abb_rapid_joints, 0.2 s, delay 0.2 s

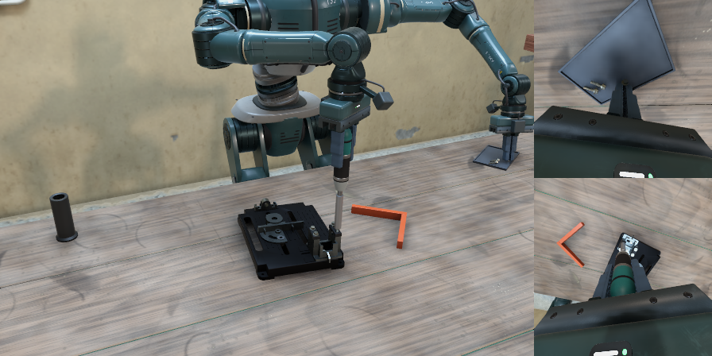R joints 92 22 -84 60 -92 95 8, 596 -161 245, 1 0 -100, 50 -87 0, 30. L joints 23 89 -58 86 -83 44 155, 355 559 19, 20 -6 -98, 30 95 0, 4. Torso joints 396. Base. Camera 1364 -634 655, -82 34 -45, 38 92 0
T_ROB_R: MoveAbsJ [91.5,22.1,-84.1,59.6,-92.2,95.5,7.6], vmax, fine, tool0;
T_ROB_R: g_MoveTo 29.9;
T_ROB_L: MoveAbsJ [23.0,88.6,-58.1,86.3,-82.9,43.8,155.2], vmax, fine, tool0;
T_ROB_L: g_MoveTo 3.7;
Set_torso [396.1];
Set_base [0.0,0.0,0.0];

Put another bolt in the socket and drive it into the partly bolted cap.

T_ROB_R: MoveAbsJ [91.6,22.5,-84.1,60.5,-92.2,95.6,8.1], vmax, fine, tool0;
T_ROB_R: g_MoveTo 0.0;
T_ROB_L: MoveAbsJ [23.0,88.5,-58.1,86.2,-82.9,43.7,155.1], vmax, fine, tool0;
T_ROB_L: g_MoveTo 0.0;
Set_base [0.0,-0.2,0.0];
